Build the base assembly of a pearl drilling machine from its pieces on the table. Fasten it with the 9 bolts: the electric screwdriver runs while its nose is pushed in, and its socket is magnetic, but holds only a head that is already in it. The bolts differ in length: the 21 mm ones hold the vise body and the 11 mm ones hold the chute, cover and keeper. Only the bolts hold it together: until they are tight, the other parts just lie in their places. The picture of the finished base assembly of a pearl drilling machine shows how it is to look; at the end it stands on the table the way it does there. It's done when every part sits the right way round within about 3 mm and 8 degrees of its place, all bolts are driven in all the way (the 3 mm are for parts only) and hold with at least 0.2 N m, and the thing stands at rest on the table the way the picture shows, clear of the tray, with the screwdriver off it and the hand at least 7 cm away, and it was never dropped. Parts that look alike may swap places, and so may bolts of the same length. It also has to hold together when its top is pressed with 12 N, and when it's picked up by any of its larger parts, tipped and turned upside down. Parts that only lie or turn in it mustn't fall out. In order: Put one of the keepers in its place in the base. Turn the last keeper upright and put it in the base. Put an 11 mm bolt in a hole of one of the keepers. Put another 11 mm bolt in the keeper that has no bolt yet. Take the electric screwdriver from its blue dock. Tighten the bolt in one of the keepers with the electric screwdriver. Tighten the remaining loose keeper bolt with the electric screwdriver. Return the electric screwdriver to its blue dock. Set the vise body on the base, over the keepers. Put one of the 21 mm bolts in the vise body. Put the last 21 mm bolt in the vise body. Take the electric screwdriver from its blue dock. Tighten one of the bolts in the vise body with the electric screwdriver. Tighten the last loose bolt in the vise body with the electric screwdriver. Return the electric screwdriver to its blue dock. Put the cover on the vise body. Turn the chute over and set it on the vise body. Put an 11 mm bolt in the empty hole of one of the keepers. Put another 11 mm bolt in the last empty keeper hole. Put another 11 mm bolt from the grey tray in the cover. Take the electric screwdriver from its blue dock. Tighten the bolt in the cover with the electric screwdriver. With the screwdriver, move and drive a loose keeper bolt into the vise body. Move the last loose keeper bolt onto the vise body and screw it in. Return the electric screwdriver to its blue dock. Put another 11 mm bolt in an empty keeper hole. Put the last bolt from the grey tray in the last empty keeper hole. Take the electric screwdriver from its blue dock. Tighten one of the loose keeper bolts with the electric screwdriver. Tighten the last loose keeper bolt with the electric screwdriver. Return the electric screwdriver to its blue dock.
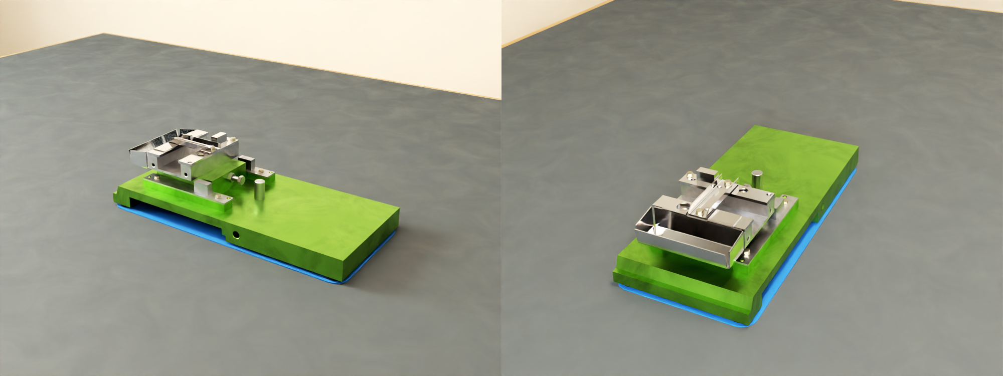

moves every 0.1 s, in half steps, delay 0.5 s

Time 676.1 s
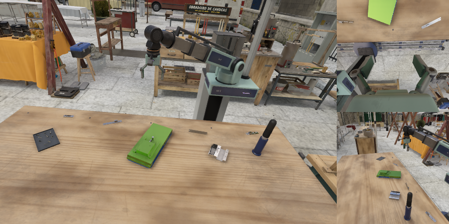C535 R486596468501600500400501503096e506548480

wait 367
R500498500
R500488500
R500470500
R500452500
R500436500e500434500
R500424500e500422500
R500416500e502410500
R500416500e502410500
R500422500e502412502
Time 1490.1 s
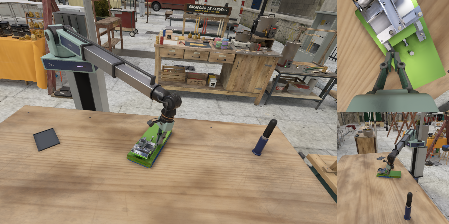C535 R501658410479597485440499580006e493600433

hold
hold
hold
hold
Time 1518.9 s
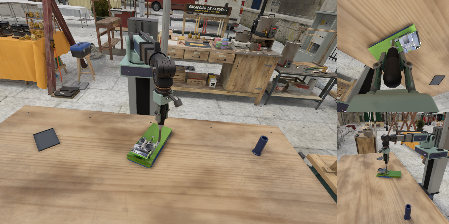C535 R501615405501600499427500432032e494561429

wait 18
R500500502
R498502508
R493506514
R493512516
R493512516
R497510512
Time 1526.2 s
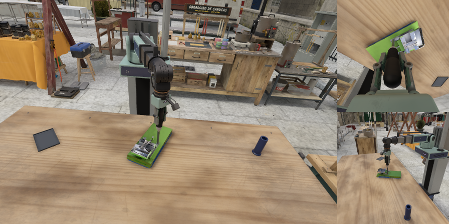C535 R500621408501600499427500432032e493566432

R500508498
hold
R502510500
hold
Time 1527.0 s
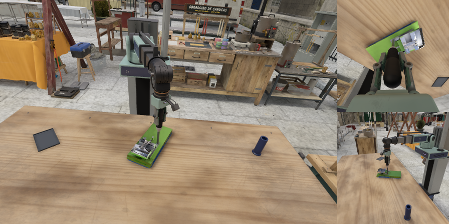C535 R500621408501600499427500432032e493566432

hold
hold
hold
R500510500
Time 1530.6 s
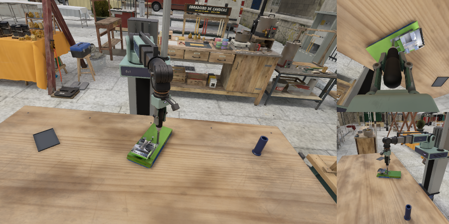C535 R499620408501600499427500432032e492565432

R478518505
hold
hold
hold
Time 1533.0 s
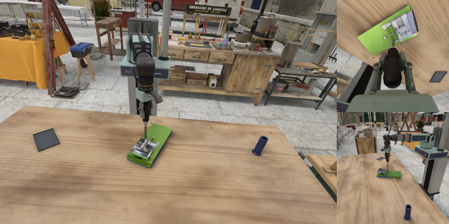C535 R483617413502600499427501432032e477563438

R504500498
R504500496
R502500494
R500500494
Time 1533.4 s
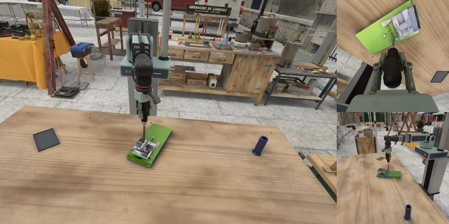C535 R481620415502600499427501432032e476565440

R496500496500500498500
R494500498
R494500502
R496500506
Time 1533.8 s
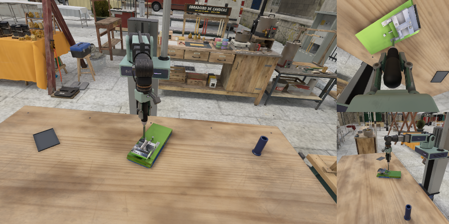C535 R481620416501600499427500432032e476565440

R500500508
R502500508
R506500504
R506500500
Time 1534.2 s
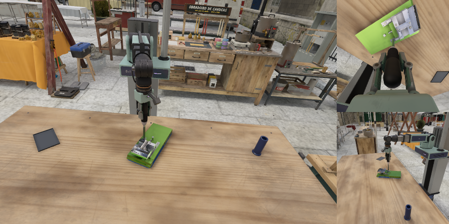C535 R481620415502600500427501432032e476565439

R506500496
R504500494
R502500494
R498500494
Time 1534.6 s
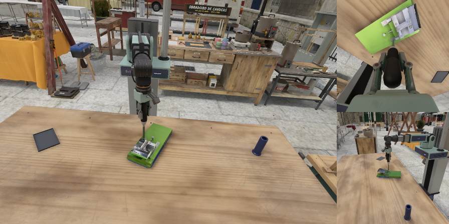C535 R480620416502600499427501432032e475565441

R496500498
R494500500
R494500502
R496498504
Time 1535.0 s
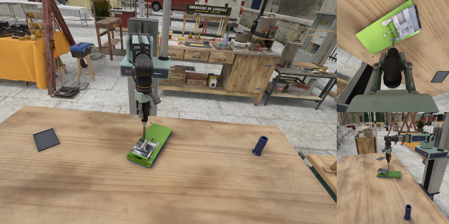C535 R481620416502600499427501432032e476565440

R498498506
R502498506
R502498504
R502498500
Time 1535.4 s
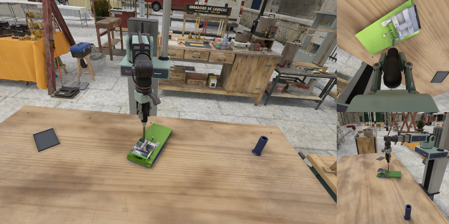C535 R481620415502600500427501432032e476565440

hold
hold
hold
hold
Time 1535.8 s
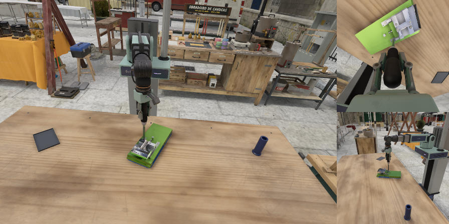C535 R480620416502600499427501432032e475565441

hold
hold
R500498500502500500500
hold
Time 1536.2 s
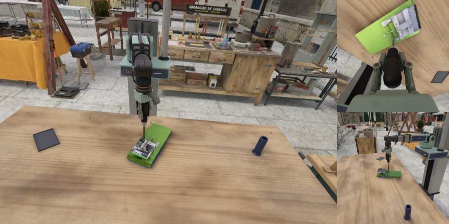C535 R481620416502600499427501432032e476565441

hold
R500502502
R500506502
R500510502
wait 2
R500506500
R500508500
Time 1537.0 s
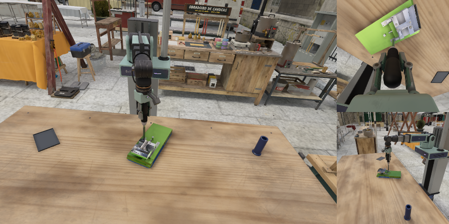C535 R481620415502600499427501432032e476565440

hold
R500508500
R502508500
hold
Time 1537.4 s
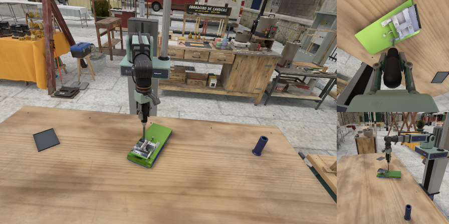C535 R481621416502600499427501432032e476566441

R500508500
R500508500
R500510500
hold
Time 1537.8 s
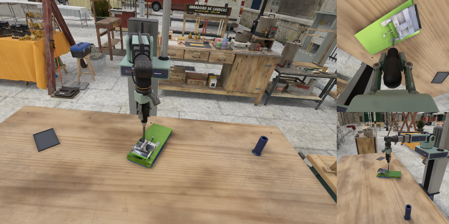C535 R481621416502600499427501432032e476566440

hold
hold
hold
R500510500
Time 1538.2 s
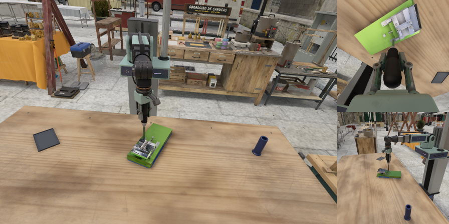C535 R481622416502600499427501432032e476566440

hold
hold
hold
hold
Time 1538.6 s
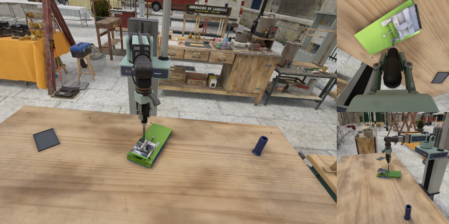C535 R481622416502600499427501432032e476567440

R500510502
hold
hold
R500510500
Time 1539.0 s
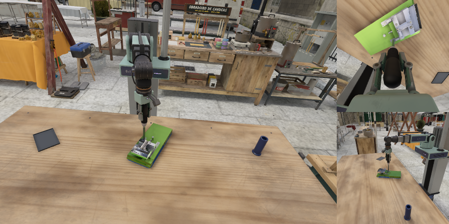C535 R481622416502600499427501432032e476567440

hold
hold
R502510500
hold
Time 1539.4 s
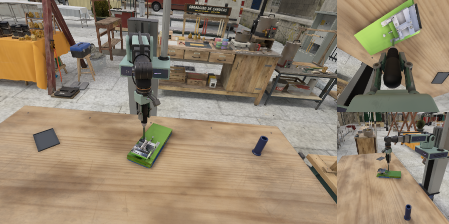C535 R481622416502600499427501432032e476567440

hold
R500510500
hold
R500510500
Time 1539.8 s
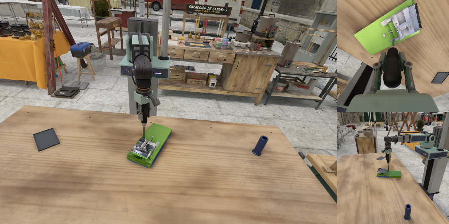C535 R481622416502600499427501432032e476567440

hold
hold
hold
hold
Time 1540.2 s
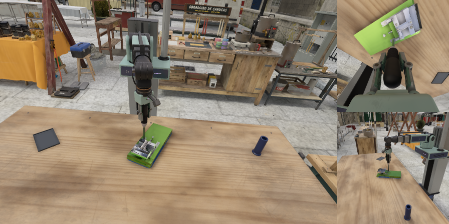C535 R481622416502600499427501431032e476567440

hold
hold
hold
hold
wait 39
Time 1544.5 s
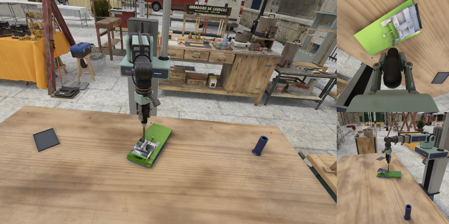C535 R481622416502600499427501432032e476567440

hold
R500504500
R500492502
R508474502
R522456503
R548440501
R578430499
R604434496
R624440495
R637448494
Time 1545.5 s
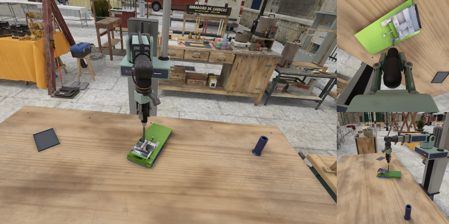C535 R481621416502600499427501432032e476566440

R644456497
R646464499
R648468499
R648470497
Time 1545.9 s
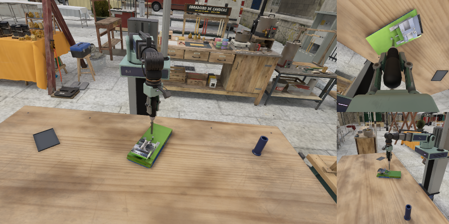C535 R493610415502600500427501432032e484558440

R648472497
R647472495
R645474495
R645476493
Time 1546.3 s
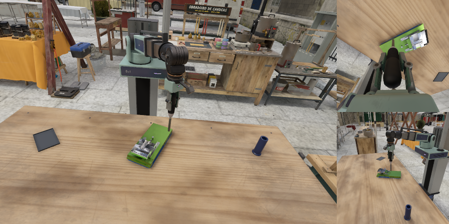C535 R516603415501600500427501432032e503552438

R647480495
R648482497
R651482495
R651482495
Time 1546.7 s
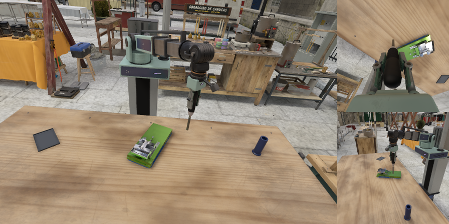C535 R539599414501600500427501432032e524548435

R651482493
R649486495
R648488497
R648492497
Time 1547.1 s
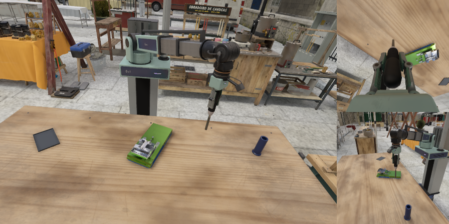C535 R562596413501600500427501432032e544545433

R651494495
R651496495
R650500497
R640502498
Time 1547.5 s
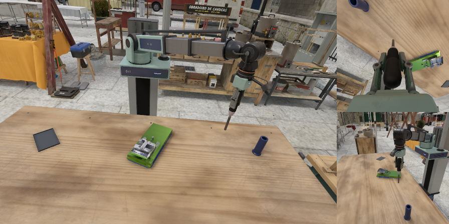C535 R586594412501600500427501432032e566542430

R628506500
R610512501
R590518499
R566524498
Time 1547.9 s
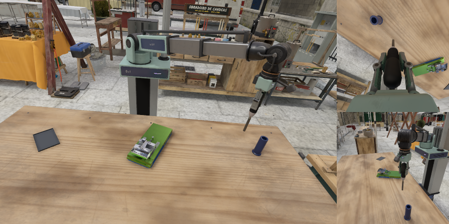C535 R610593411501600500427501432032e589541428

R542526498
R520522499
hold
hold
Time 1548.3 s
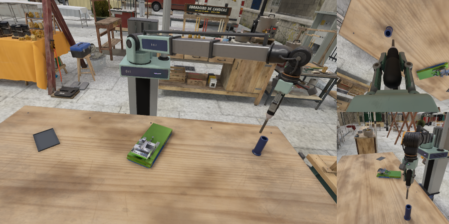C535 R630595410501600500427501432032e609542426

hold
R500500500
hold
hold
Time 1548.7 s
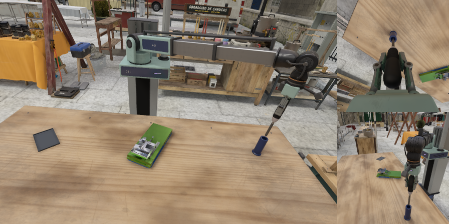C535 R637599410502600500427501432032e617545426

hold
hold
hold
hold
hold
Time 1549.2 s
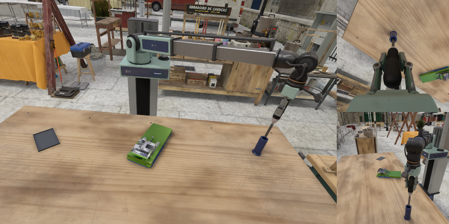C535 R637600410502600500427501432032e617546426

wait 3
R500502500
R500512500
R500532502
R500556502
R498580502
R498600500
R496608500
R498600498
R498584498
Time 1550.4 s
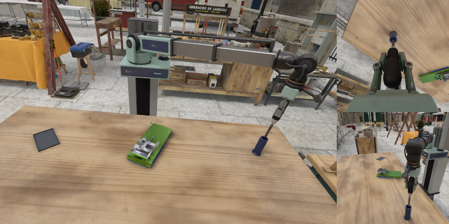C535 R637603410502600500427501432032e617550426

R500564500
R500544500
R500524500
hold
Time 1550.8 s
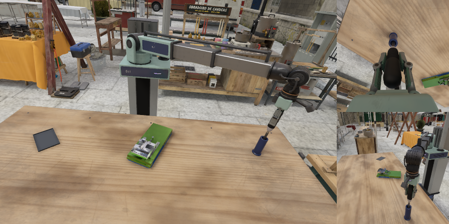C535 R637616410502600500427501432032e617561426

R500502498498500500500
hold
hold
hold
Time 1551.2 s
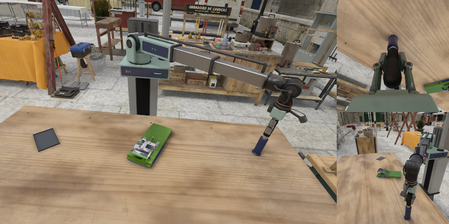C535 R637628410502600500427501432032e617572426

R500500498
hold
hold
hold
R500502498500500500524
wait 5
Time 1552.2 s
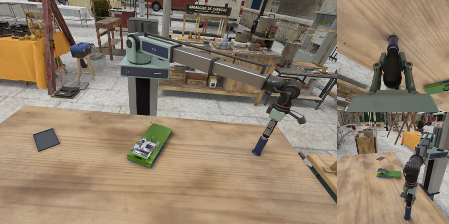C535 R637629410502600500427501432032e617573426

R500496500
R500484500
R500464500
R500440500
